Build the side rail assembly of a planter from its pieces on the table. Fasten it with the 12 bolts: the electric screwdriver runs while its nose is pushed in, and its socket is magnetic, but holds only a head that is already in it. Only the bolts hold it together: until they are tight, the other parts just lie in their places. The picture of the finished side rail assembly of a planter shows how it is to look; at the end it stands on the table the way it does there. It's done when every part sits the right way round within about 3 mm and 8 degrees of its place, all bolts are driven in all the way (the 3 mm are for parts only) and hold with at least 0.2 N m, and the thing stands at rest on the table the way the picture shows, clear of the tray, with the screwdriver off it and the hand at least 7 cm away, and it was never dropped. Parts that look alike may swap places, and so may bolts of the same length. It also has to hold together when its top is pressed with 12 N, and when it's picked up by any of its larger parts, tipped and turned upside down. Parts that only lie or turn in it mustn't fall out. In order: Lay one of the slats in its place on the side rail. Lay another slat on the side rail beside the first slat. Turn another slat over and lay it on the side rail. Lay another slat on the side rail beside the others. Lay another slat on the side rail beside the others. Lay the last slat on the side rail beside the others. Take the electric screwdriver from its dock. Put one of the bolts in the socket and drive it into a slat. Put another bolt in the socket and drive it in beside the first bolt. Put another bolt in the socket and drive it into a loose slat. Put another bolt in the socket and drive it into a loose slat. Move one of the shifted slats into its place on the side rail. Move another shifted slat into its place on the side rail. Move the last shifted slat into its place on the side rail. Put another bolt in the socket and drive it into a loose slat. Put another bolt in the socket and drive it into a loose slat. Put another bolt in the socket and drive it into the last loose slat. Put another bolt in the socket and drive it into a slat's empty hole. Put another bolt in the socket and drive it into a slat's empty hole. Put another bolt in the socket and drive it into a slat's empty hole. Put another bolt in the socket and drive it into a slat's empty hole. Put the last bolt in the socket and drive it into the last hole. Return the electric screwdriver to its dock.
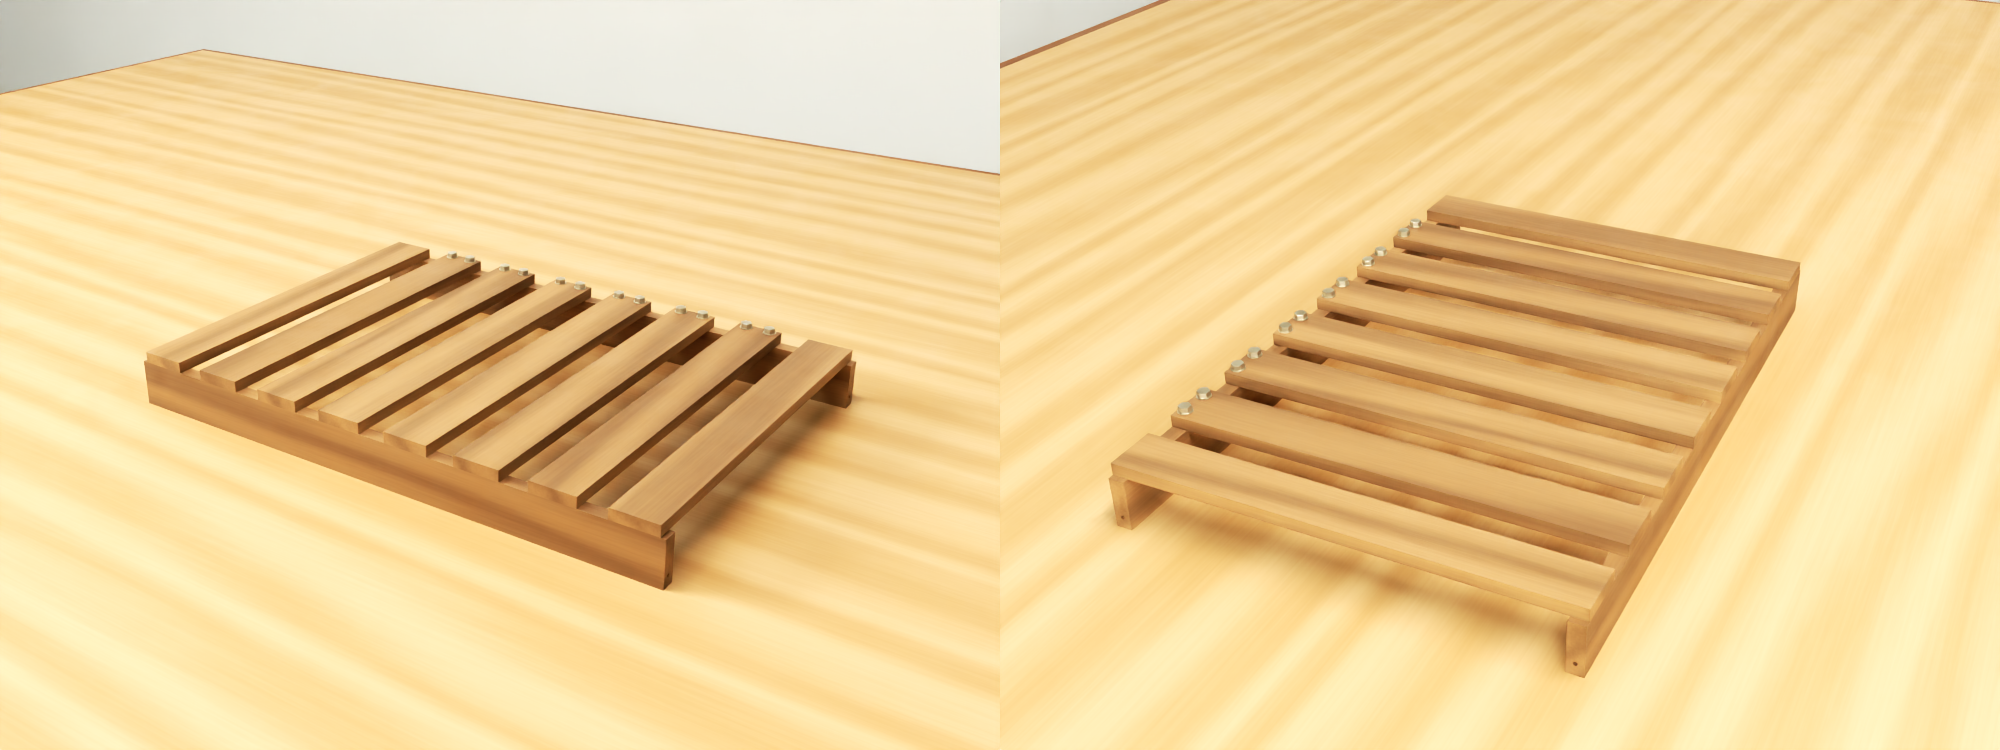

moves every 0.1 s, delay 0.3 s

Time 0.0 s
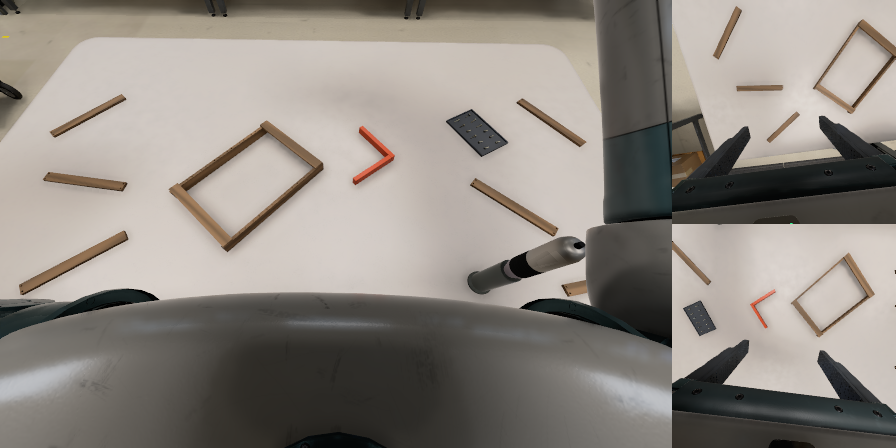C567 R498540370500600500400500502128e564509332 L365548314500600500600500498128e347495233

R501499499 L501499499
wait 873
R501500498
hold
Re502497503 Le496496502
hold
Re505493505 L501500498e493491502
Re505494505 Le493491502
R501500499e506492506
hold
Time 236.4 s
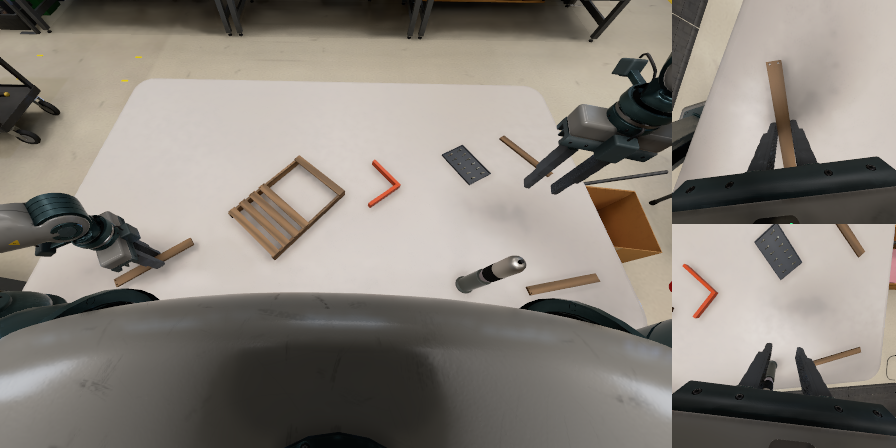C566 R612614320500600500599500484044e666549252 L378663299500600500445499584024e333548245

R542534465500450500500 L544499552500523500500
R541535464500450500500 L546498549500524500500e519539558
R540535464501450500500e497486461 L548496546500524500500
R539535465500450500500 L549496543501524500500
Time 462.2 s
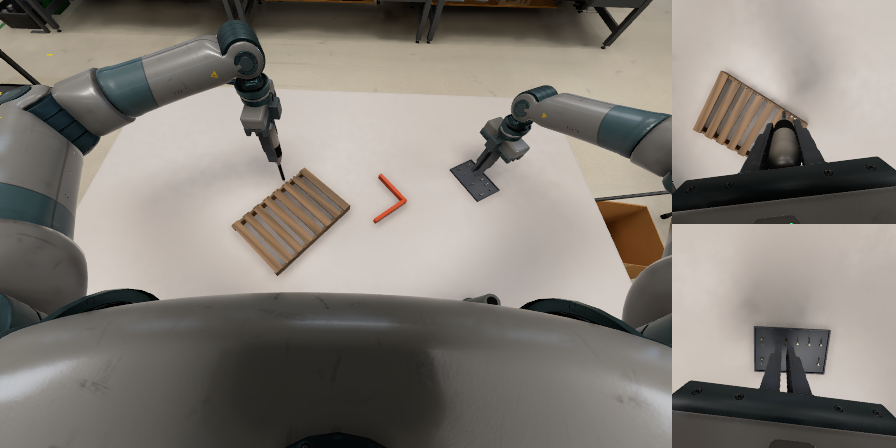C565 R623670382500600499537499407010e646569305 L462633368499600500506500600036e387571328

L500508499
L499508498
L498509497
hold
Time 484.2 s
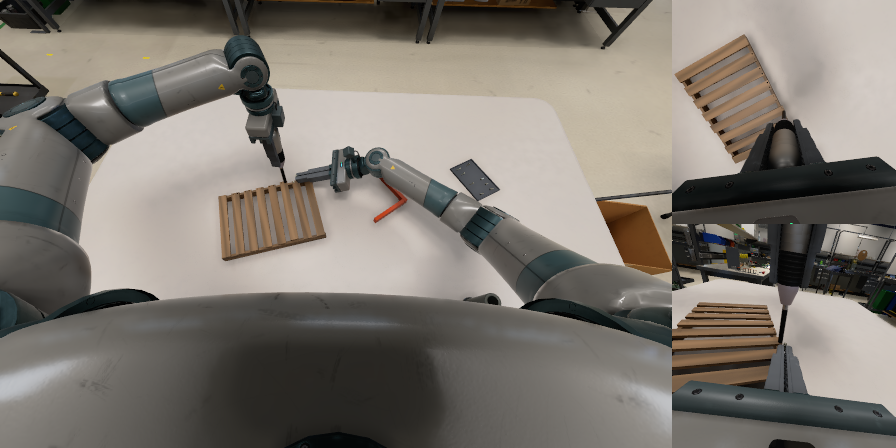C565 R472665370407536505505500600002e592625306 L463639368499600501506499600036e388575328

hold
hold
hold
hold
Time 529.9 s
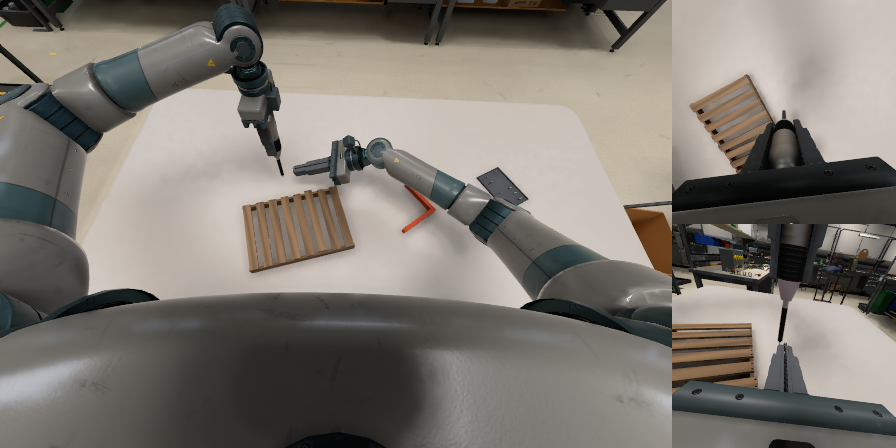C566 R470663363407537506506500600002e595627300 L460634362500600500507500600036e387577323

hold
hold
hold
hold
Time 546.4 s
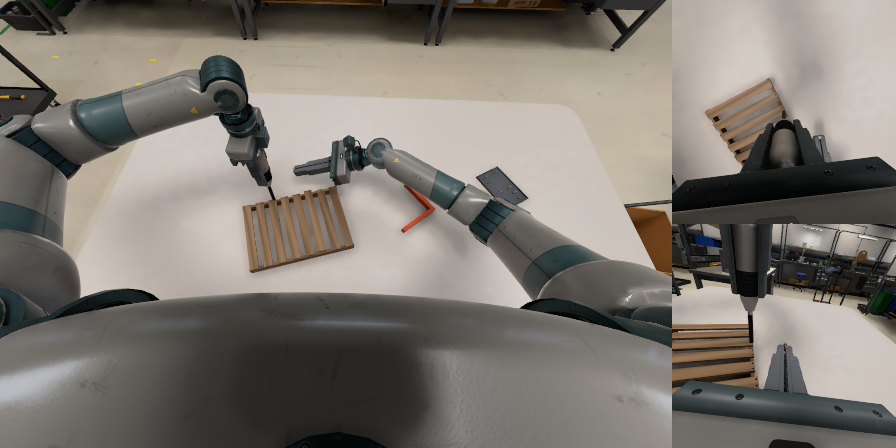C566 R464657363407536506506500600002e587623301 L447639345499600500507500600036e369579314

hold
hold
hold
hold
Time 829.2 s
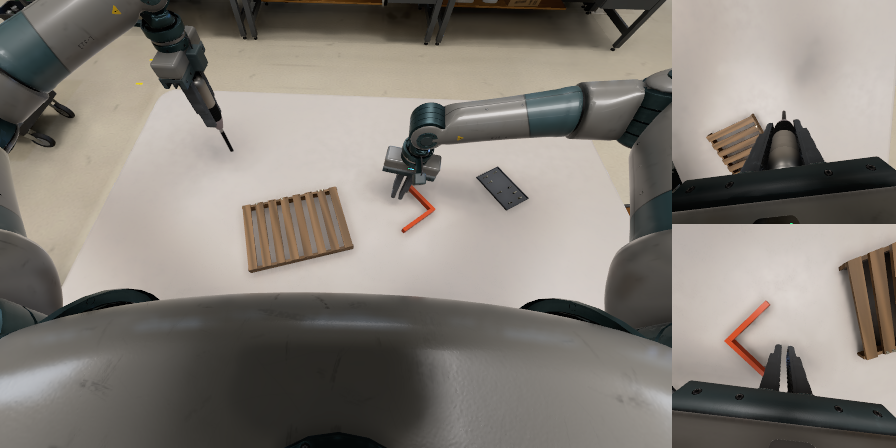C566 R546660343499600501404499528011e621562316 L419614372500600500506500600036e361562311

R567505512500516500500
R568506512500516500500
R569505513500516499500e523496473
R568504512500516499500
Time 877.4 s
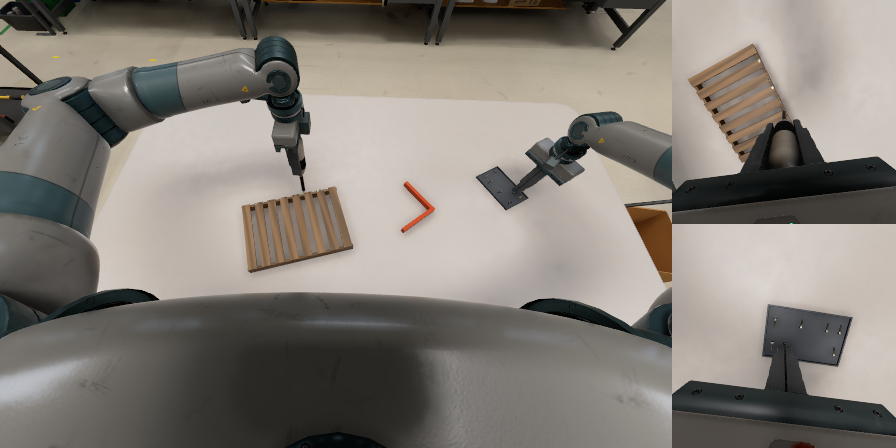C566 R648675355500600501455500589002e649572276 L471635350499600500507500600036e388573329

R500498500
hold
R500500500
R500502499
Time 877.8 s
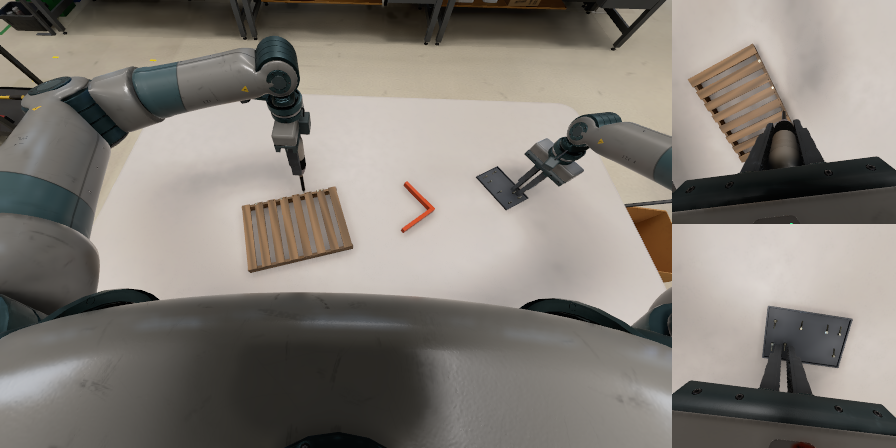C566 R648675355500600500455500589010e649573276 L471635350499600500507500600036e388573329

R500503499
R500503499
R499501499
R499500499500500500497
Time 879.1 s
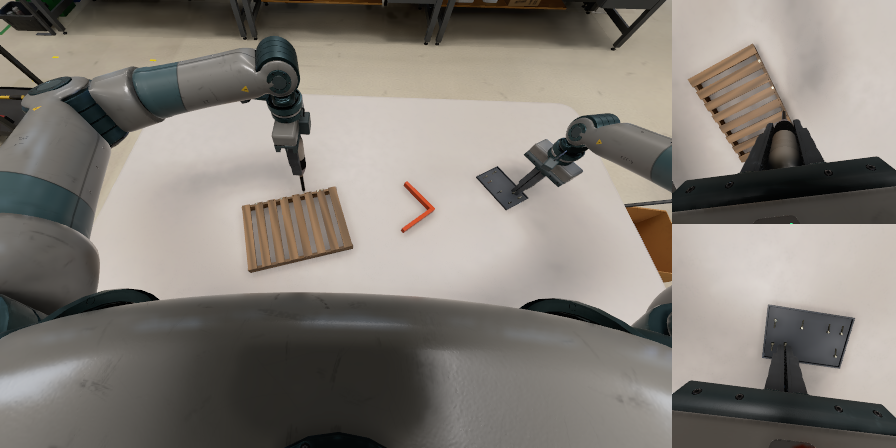C566 R648676355500600500455500589002e648573277 L471635350499600500507500600036e389573329

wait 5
R499498499
R499497499
R499494499
R499492499
R499484499
R498475499
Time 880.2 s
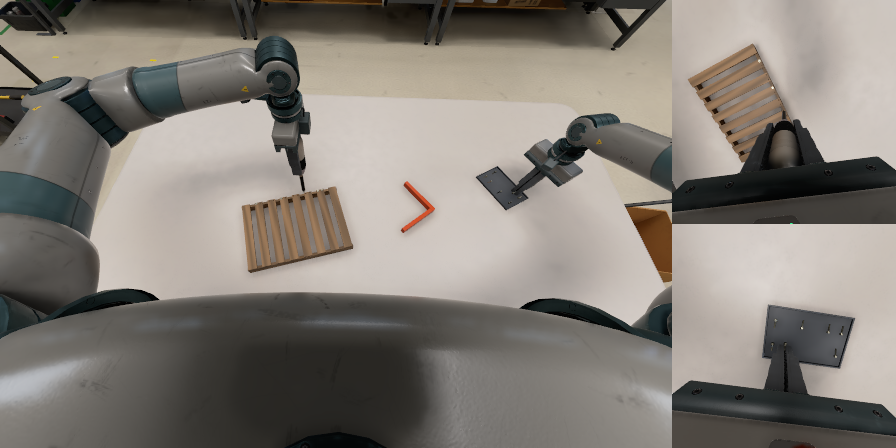C566 R648676355500600500455500589002e648573277 L471635350499600500507500600036e388573329

R486470498500501503500
R466472496500503507500
R446479494500505511500
R433487492500506513500
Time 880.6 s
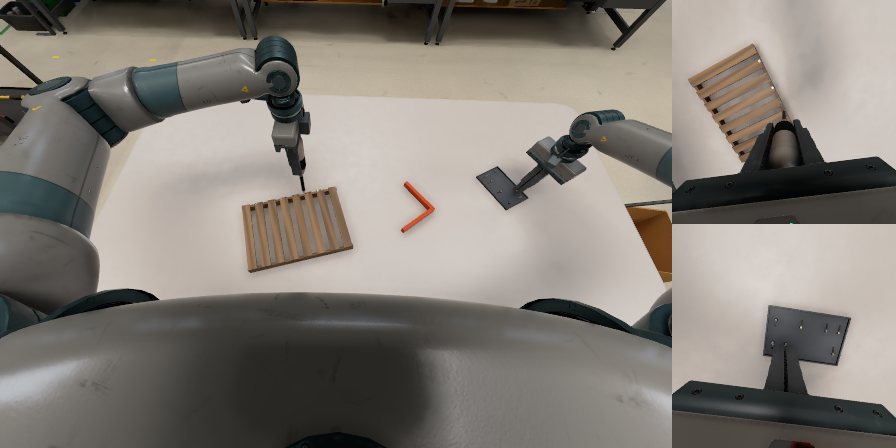C566 R648671355500600500455500589002e650570275 L471635350499600500507500600036e388573329

R428492491500506515500
R428495490500506515500
R428497490500506515500
R427498491499506515500
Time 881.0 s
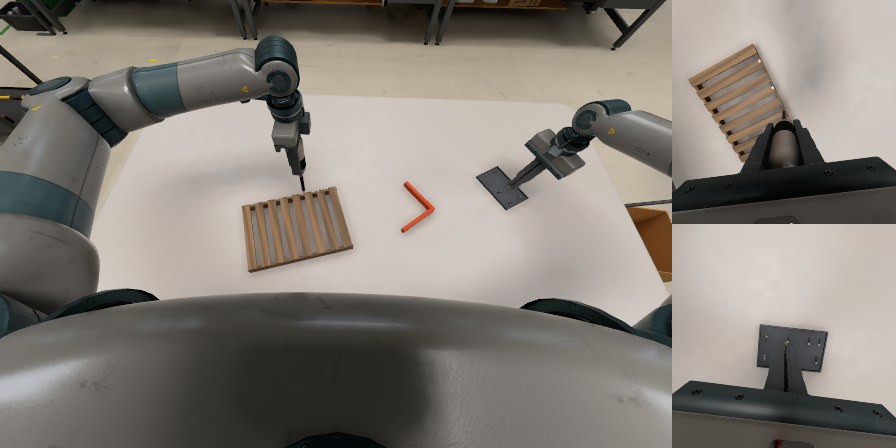C566 R632665353490599501459495591002e651569273 L471635350499600500507500600036e388573329

R428498493499506515500e495509506
R428497494499506516500
R430497493499506515500
R429495492498506515500
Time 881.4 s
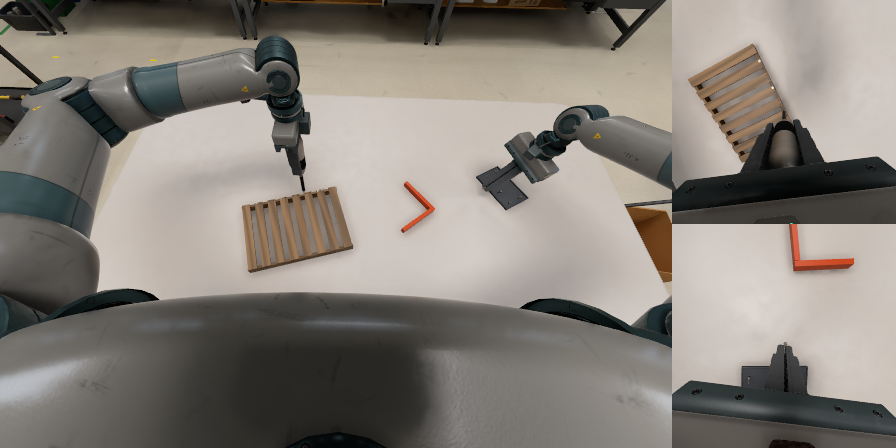C566 R613665351476597502466490593002e651571273 L471635350499600500507500600036e389573329

R429495491498506515500
R428495491498506515500
R428497491498506515500
R427497492498505515500e487518512
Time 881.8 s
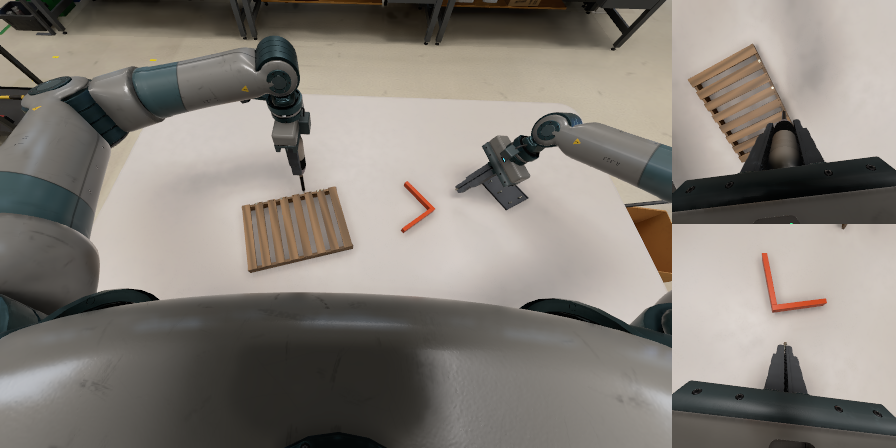C566 R588664349459591503475486596002e649575275 L471635350499600500507500600036e389573329

R426497492497505516500
R428495491497505515500
R428494490497505515500
R427493489497505515500
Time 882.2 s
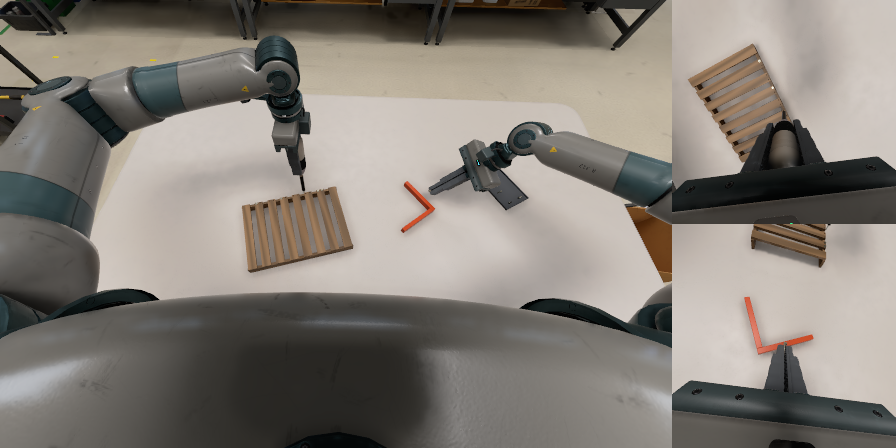C566 R568663347447585503482485597002e647579277 L471635350499600500507500600036e389573329

R427492488497505515500
R429493488497505515500e480525513
R431492490497504515500
R432493491496504515500
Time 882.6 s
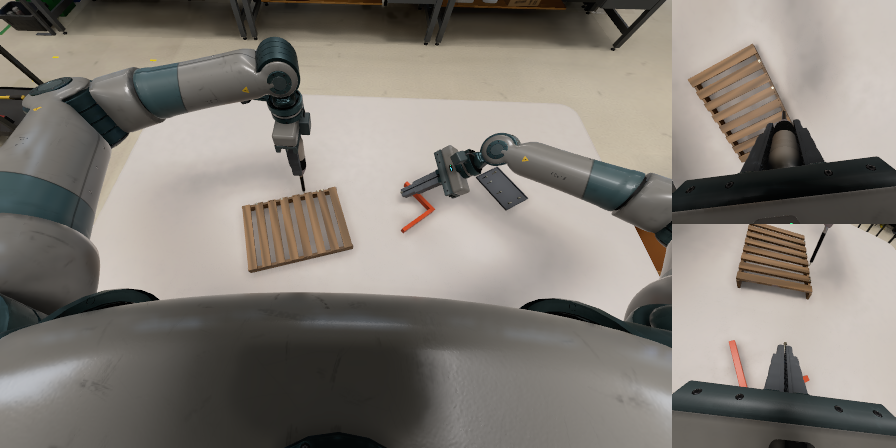C566 R543662344433574504491487599002e641588281 L471635350499600500507500600036e389573329

R432493491496504515500
R432495491496504515500
R432496490496504515500
R432495490496504515500
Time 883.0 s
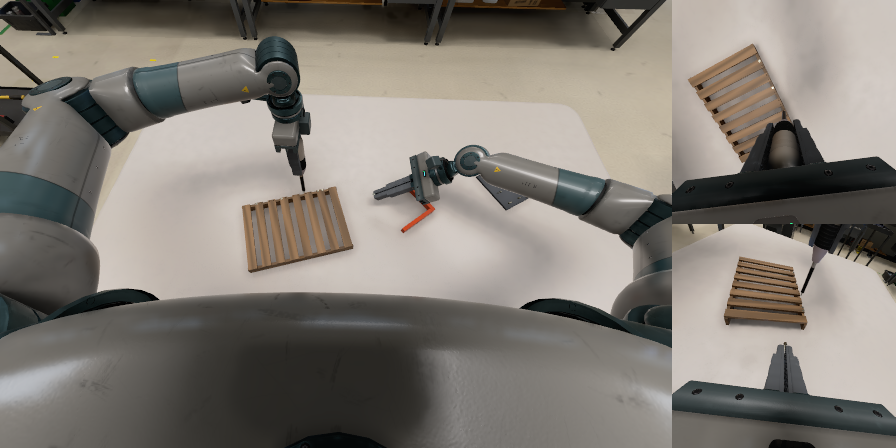C566 R521660342422563505497489599002e634596285 L471635350499600500507500600036e389573329

R433495490496503515500
R433496489495503514500
R439501491496503512500e461533507
R447508492497502510500
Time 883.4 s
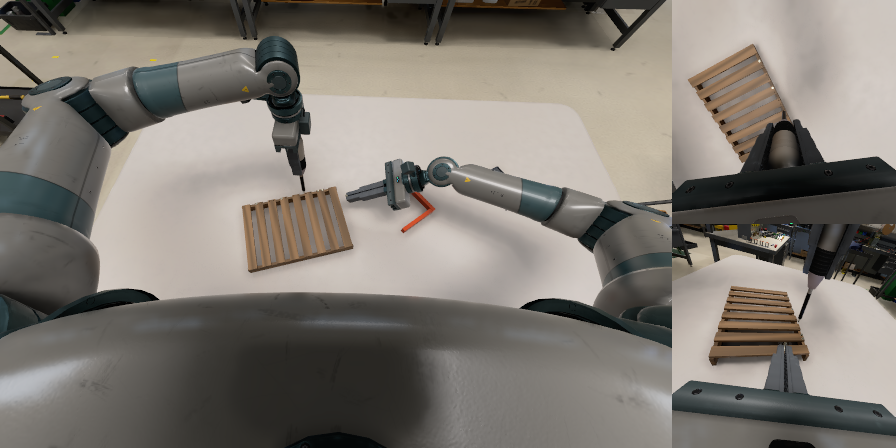C566 R502659339414551505502493600002e626604287 L471635350499600500507500600036e389573329

R461512495498502507500
R474511497
R486507500
hold
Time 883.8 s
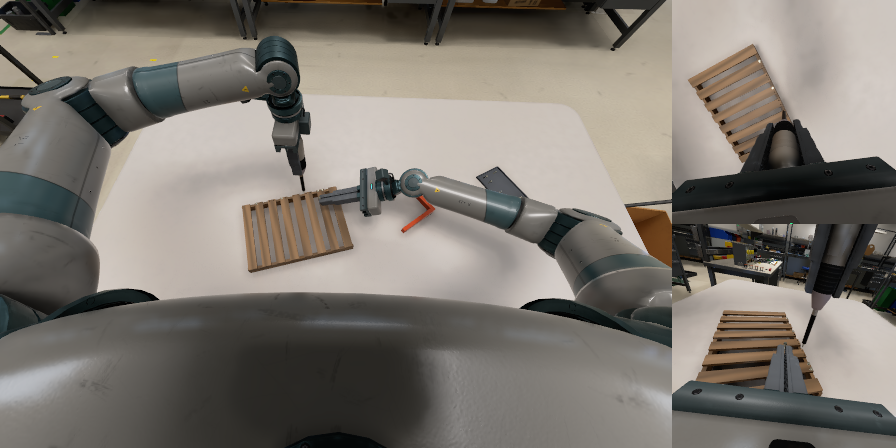C566 R480660337408538505505499600002e612617289 L471635350499600500507500600036e389573329

hold
hold
hold
R500499499
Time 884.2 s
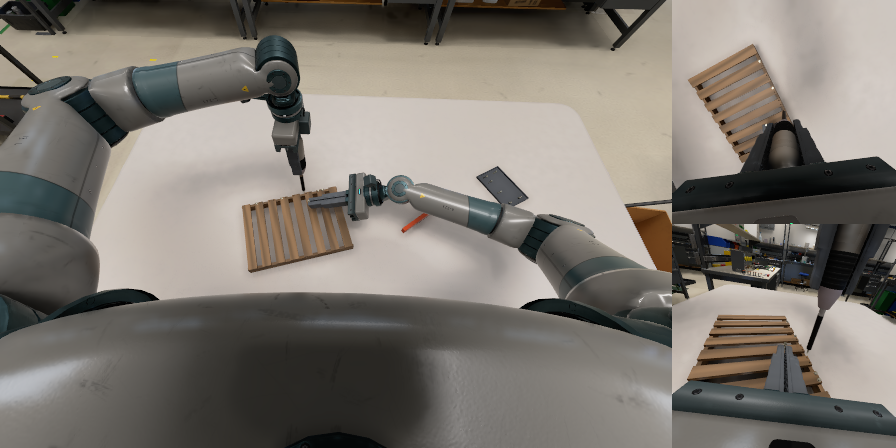C566 R476662337407536506507500600002e609620289 L471635350499600500507500600036e389573329

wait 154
L501497499
L503498499
L504499499
L504502499
L503503499
L502503499
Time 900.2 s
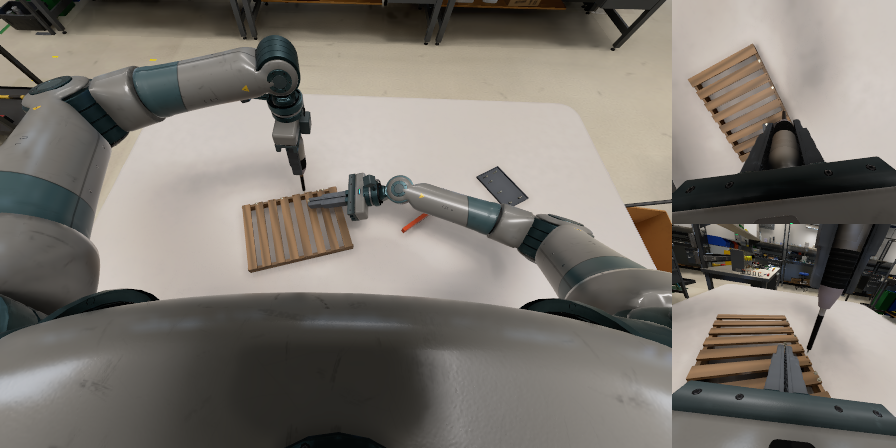C566 R476662337407536506507500600002e609619289 L471635350499600500507500600036e390573329

L501503499
L500503499
L500503499
L500502499
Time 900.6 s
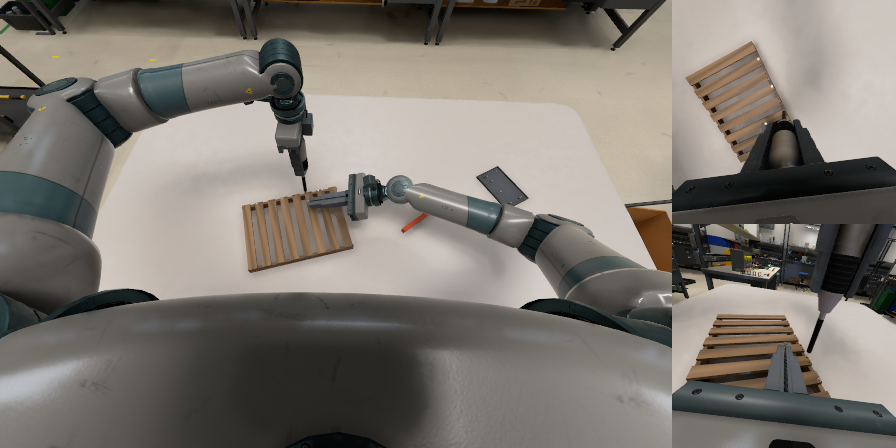C566 R476662337407536506507500600002e609619289 L472636350499600500507500600036e390574329

hold
hold
hold
hold
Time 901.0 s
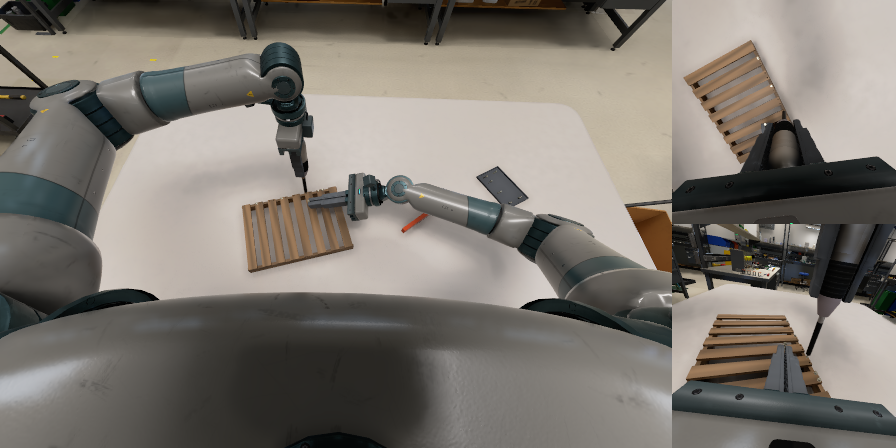C566 R476662337407536506507500600002e609619289 L472637350499600500507500600036e390575329

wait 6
Le502506499
hold
hold
L500498499
L500499499
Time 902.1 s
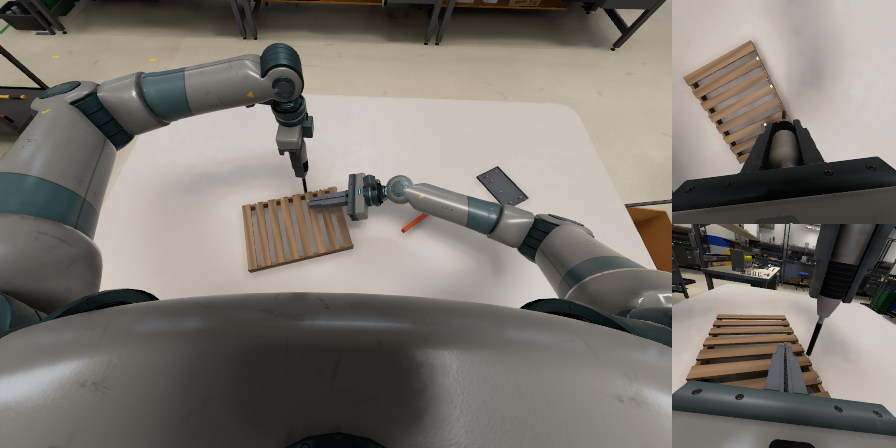C566 R476662337407536506507500600002e609619289 L472638350499600500507500600036e390575329

L500500499
hold
L500500498
hold
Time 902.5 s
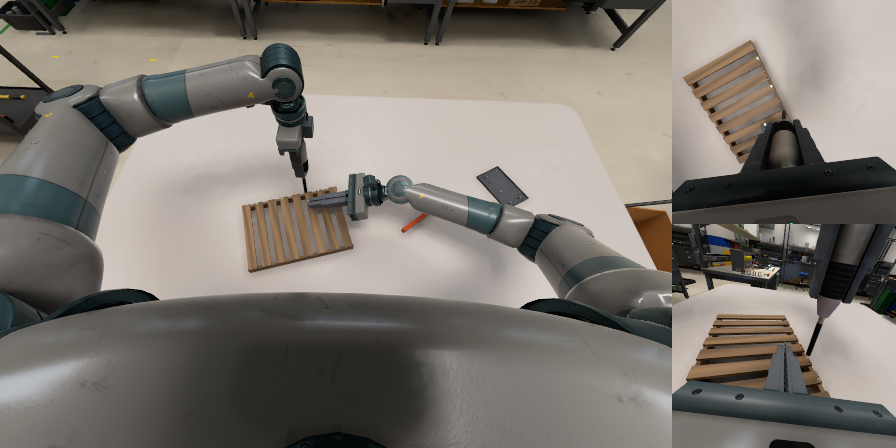C566 R476662337407536506507500600002e609619289 L472638351499600500507500600036e391576329

L500500498
hold
hold
hold
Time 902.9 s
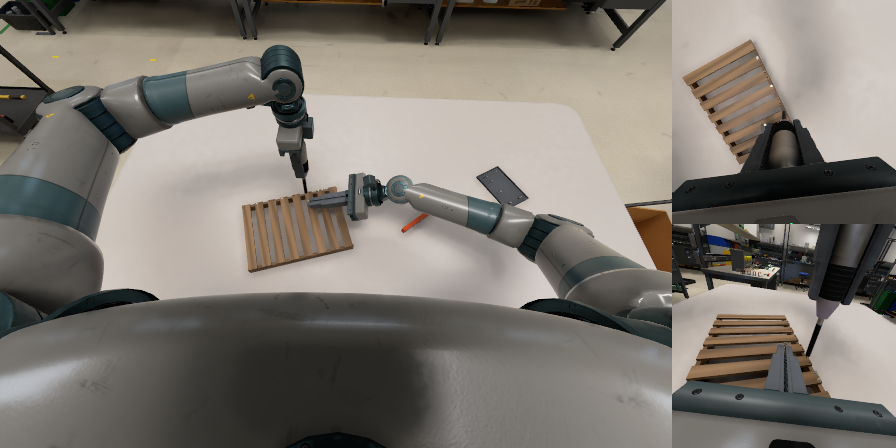C566 R476662337407536506507500600002e609619289 L472638350499600500507500600036e391577328

hold
hold
hold
hold
hold
L500499499
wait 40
R500501499
R500504500
R500507501
R500508501
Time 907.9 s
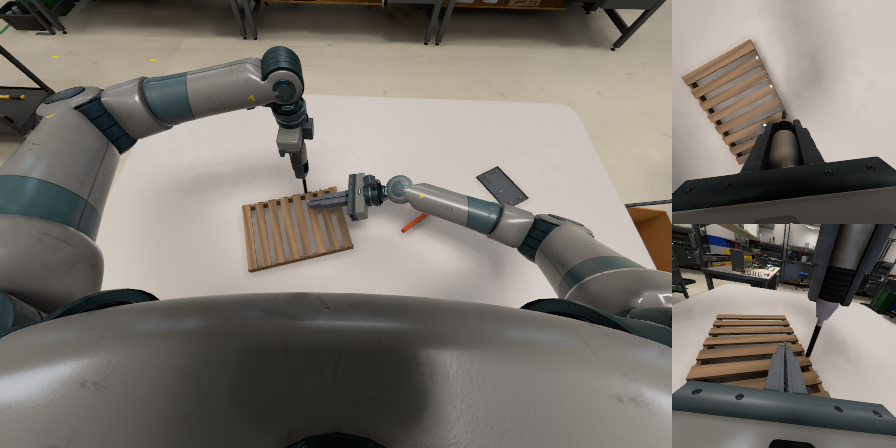C566 R476662337407536506507500600002e609620289 L472639350499600501507500600036e390577328

R499507500
R499506499
R499504499
R500503499
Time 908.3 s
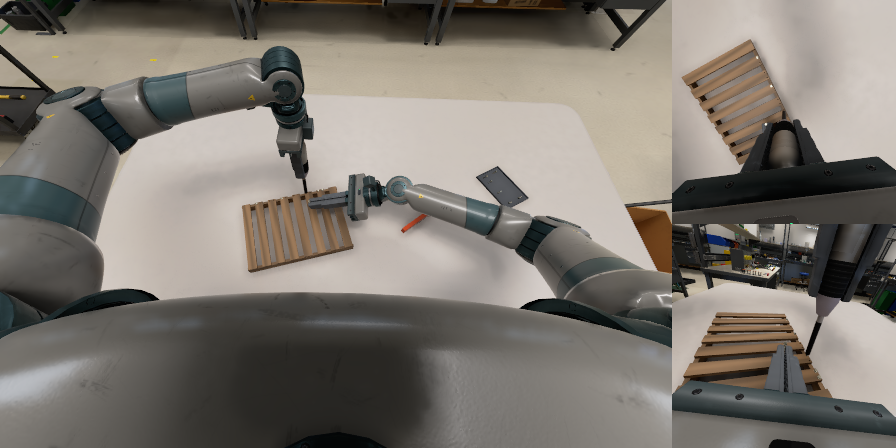C566 R476664337407536506506500600002e608621288 L472639350499600501507500600036e390577328

hold
R500501499
R500501499
hold
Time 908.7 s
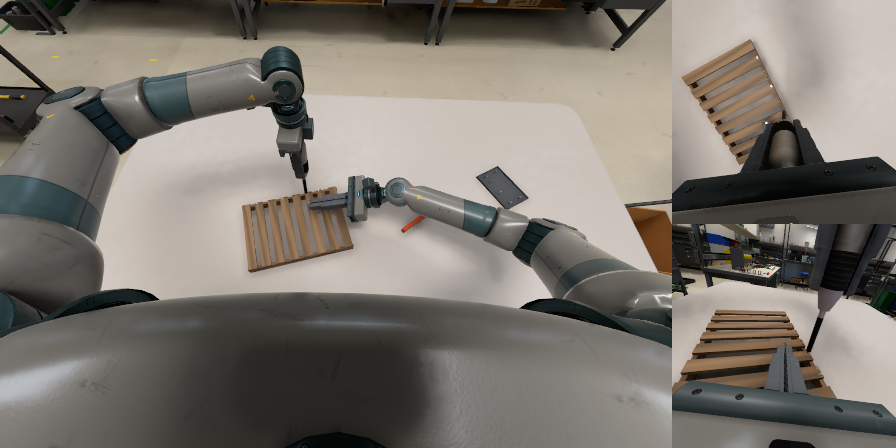C566 R475666337407536506506500600002e607622288 L472639350499600501507500600036e390577328

R500502499
hold
hold
hold
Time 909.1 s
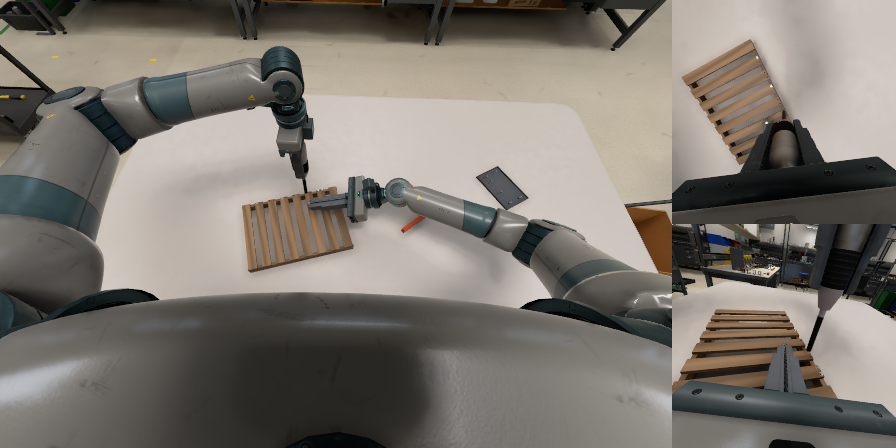C566 R475667337407535506507500600002e607622287 L472639350499600501507499600036e390577328

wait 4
Re495509492
hold
hold
hold
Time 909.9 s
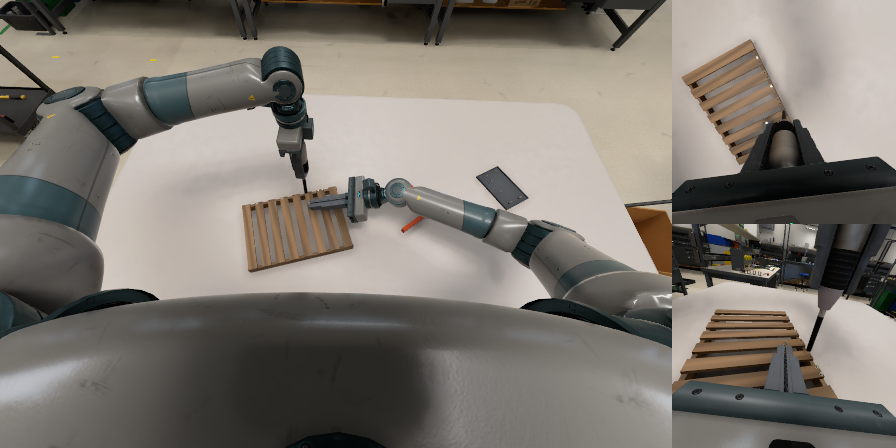C566 R475667337407535506506500600002e607623287 L472639351499600501507499600036e390577329

hold
hold
hold
hold
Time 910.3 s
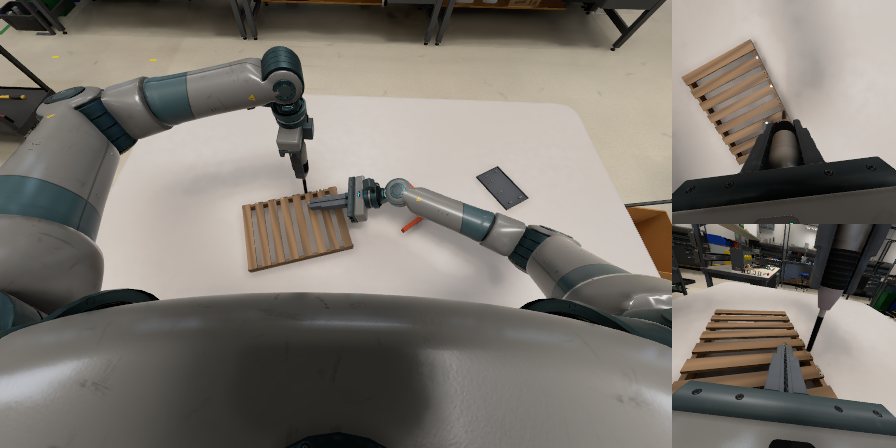C566 R475666337407535506507500600002e606625285 L472639351499600501507499600036e390577329

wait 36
L499500499
L499501499
L499502499
hold
L499503499
hold
hold
L499502498
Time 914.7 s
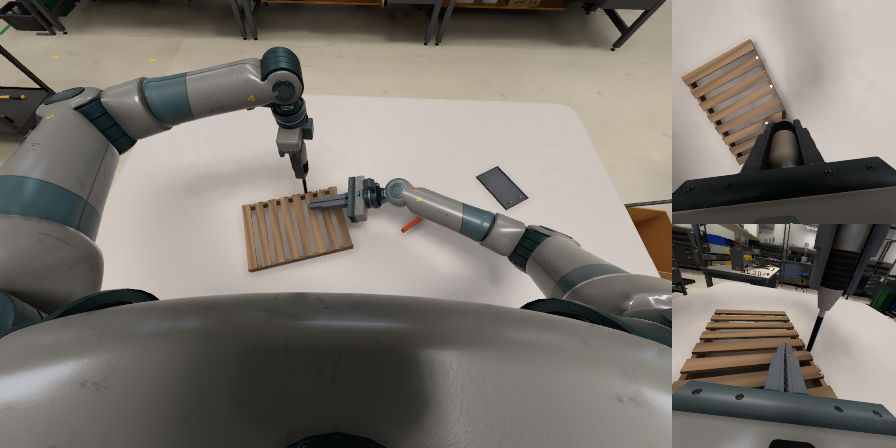C566 R475667337407535506507500600002e606625285 L472639351499600501507499600036e390577329

hold
L499503498
hold
hold
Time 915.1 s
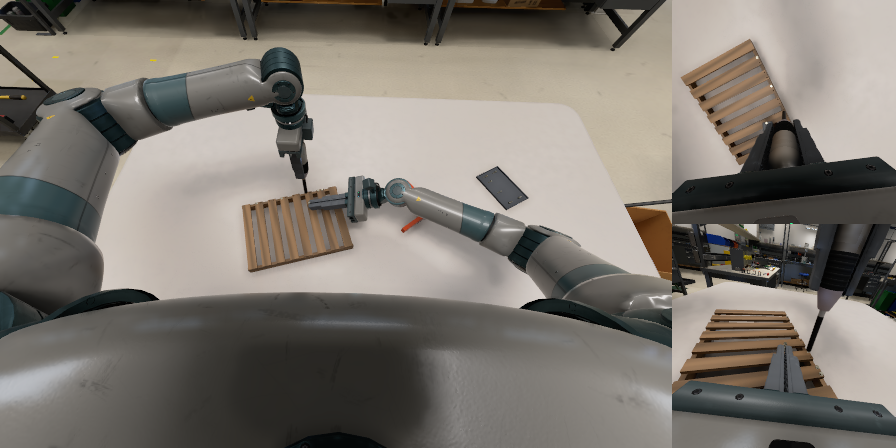C566 R475667338407535506507500600002e606625285 L472639351500600501507499600036e390577328

hold
hold
L499503499
hold
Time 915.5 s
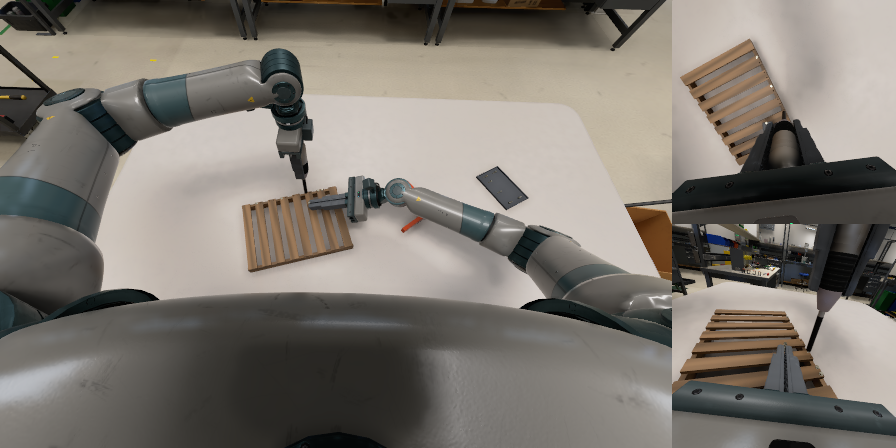C566 R475667338407535506507500600002e606625285 L472639351500600501507499600036e390578328

hold
hold
hold
hold
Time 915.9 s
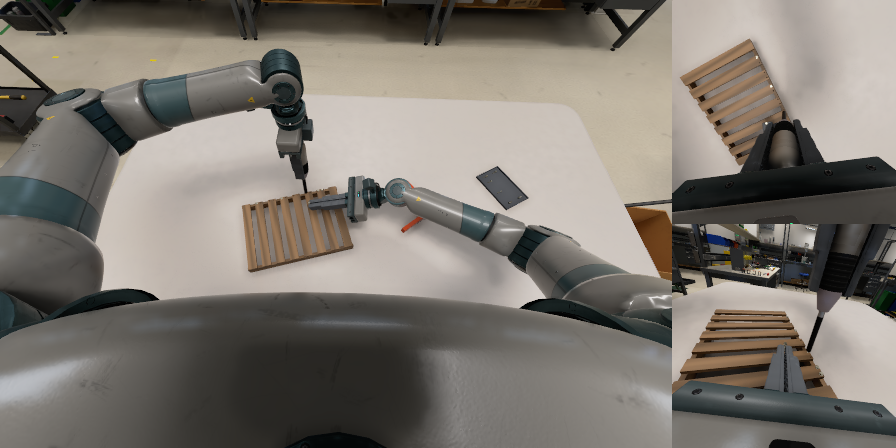C566 R475667338407535506507500600002e606625285 L472640351500600501507499600036e390578328

L499503498
hold
hold
hold
